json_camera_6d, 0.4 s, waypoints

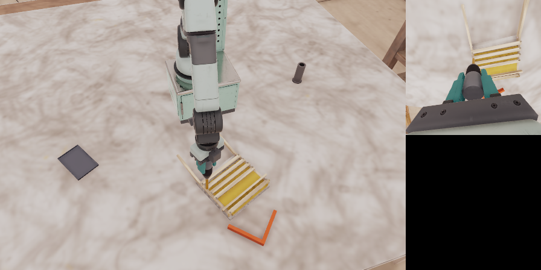R 13 97 965, 0 61 79, 77 -51 39, 36. Camera 1010, 0 -62 -78
{"arm": {"position": [0.013, 0.097, 0.965], "rotation": [-0.641, -0.605, 0.473, 0.768, -0.508, 0.390], "gripper": 0.036}}

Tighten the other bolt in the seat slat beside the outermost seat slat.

{"arm": {"position": [0.015, 0.094, 0.962], "rotation": [-0.641, -0.604, 0.474, 0.768, -0.503, 0.396], "gripper": 0.000}}
